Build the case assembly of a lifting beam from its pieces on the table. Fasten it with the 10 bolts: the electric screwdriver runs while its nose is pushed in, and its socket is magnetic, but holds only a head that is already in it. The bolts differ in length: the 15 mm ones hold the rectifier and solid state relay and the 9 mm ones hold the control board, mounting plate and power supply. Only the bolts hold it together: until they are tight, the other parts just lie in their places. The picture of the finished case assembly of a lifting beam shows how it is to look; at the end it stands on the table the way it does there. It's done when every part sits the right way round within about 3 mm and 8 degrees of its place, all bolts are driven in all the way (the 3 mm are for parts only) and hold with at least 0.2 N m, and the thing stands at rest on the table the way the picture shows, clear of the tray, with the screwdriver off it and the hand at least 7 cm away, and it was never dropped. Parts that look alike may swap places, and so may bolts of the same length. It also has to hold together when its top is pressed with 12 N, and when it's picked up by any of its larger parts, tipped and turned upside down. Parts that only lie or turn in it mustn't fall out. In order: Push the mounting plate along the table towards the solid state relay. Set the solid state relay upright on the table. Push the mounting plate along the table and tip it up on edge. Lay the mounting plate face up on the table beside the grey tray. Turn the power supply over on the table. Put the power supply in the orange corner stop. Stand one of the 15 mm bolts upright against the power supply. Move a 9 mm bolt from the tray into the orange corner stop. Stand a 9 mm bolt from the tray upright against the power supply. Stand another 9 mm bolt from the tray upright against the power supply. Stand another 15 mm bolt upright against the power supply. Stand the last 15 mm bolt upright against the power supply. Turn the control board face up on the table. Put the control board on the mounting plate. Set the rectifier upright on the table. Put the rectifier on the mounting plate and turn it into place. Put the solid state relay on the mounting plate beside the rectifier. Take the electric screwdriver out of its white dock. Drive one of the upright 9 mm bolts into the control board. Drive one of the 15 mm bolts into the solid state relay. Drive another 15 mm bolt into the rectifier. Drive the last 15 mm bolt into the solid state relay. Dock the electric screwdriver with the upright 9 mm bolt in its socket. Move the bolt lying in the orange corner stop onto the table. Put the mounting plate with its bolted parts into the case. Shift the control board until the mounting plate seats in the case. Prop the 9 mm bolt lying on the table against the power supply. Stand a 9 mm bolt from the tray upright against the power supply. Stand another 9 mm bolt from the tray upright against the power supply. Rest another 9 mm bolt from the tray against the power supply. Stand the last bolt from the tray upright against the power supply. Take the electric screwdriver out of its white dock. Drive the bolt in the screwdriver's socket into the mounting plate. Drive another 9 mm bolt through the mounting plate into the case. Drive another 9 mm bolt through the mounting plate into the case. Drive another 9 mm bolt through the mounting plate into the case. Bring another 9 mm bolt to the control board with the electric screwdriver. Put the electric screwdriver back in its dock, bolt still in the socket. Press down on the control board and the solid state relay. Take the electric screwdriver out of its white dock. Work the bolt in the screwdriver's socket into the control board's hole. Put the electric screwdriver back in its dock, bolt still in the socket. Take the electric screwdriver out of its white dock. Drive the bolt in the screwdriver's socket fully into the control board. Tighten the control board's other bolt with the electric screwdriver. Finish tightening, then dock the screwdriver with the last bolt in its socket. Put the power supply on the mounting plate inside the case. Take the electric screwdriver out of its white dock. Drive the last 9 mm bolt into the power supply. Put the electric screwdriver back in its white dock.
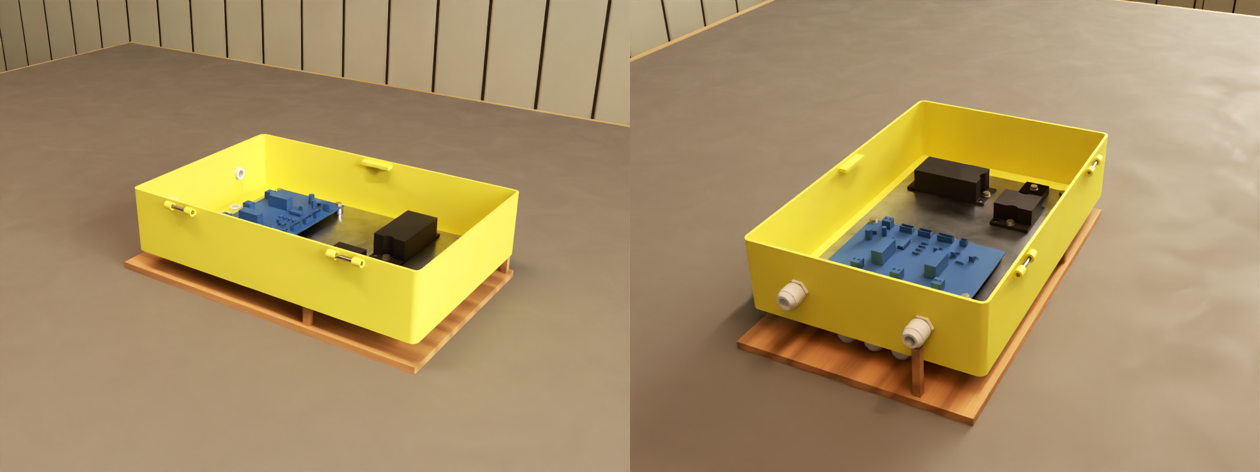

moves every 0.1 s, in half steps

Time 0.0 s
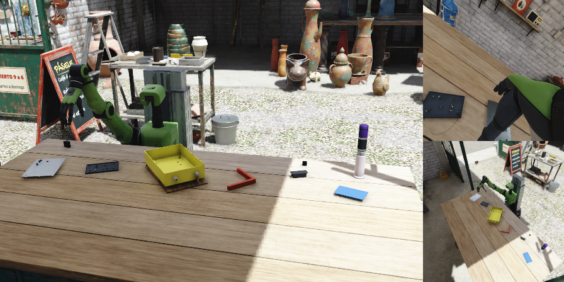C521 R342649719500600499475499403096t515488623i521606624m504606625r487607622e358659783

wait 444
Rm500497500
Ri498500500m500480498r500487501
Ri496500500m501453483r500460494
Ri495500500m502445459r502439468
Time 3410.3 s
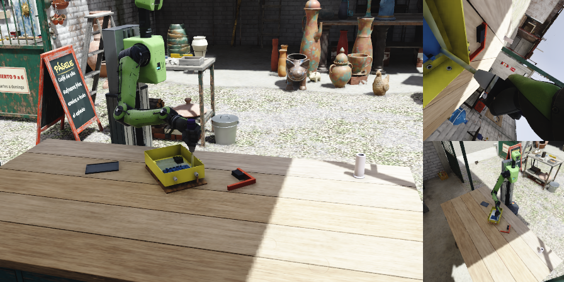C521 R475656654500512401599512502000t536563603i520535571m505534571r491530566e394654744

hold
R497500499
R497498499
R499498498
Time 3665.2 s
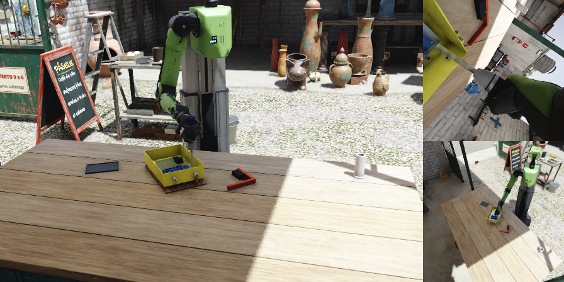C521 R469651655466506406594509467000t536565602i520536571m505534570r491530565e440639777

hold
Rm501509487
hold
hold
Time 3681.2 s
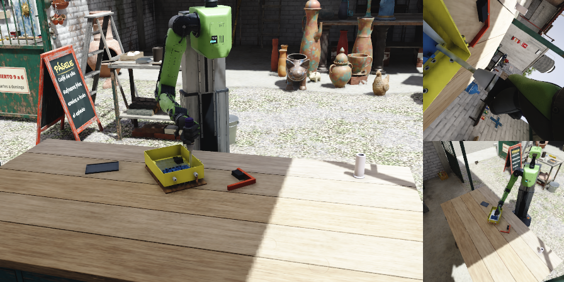C521 R468653656467506406594507467000t536565602i520536571m506534570r491530565e439639778

Ri501509481r500512490
hold
hold
hold
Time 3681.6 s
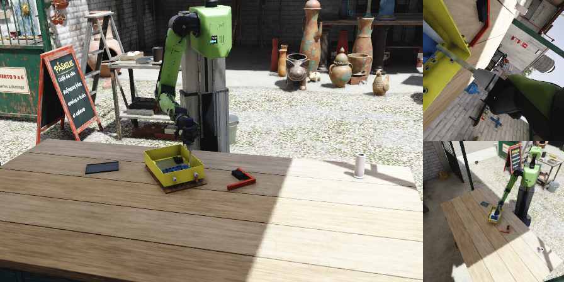C521 R468653656467506406594507467000t536566602i519536571m506534570r491530565e439639778

Rt498508495m500508487
hold
hold
hold
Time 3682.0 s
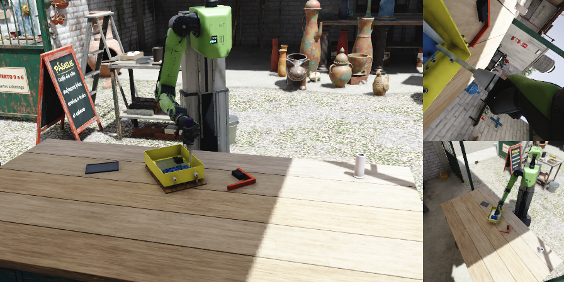C521 R468653656467506406594507467000t536566602i519536571m506534570r491530565e439639778

Ri502509482r499511490
hold
hold
hold
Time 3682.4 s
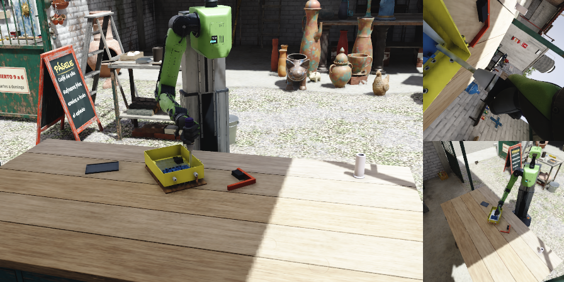C521 R468653656467506406594508467000t536566602i520536571m506534570r491530565e439639778

R500500500
R500502500r498512491
hold
hold
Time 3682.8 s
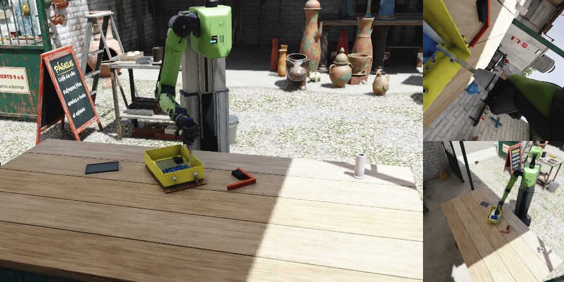C521 R468653656467506406594507467000t536566602i520536571m506534570r491530565e439639778

Rm499508487
hold
hold
Rr499511490
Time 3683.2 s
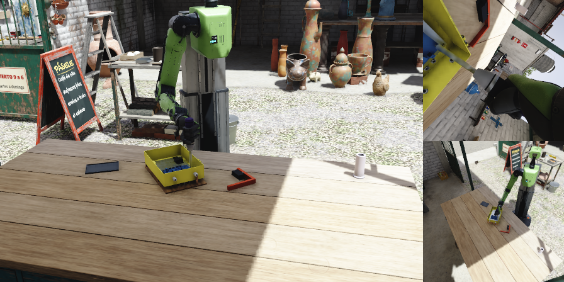C521 R468653656467506406594507467000t536566602i520536571m505534570r491530565e439639778

hold
Rm500508487
hold
hold
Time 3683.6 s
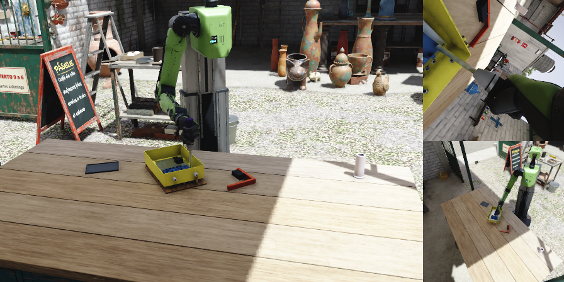C521 R468653656467506406594507467000t536566602i520536571m505534570r491530565e439639778

Rm501509487r500512490
hold
hold
hold
